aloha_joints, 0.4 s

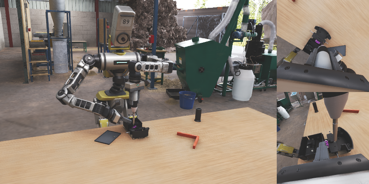R joints 34 39 -51 92 -74 55 -71, 429 -46 77, 0 88 -47, 100 0 0, 0. L joints 90 4 -83 73 -92 97 -87, 472 -33 213, 0 0 -100, 41 -91 0, 36. Torso joints 393. Base. Camera 1658 -474 643, -89 35 -28, 36 93 3
[1.572, 0.077, -1.449, 1.276, -1.607, 1.688, -1.521, 0.33, 0.597, 0.685, -0.889, 1.613, -1.286, 0.968, -1.232, 0.00, 0.393, 0.000, 0.000, 0.000]

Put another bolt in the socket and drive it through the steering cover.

[1.550, 0.079, -1.464, 1.281, -1.623, 1.665, -1.520, 0.24, 0.589, 0.680, -0.890, 1.604, -1.287, 0.965, -1.245, 0.00, 0.393, 0.000, 0.000, 0.000]
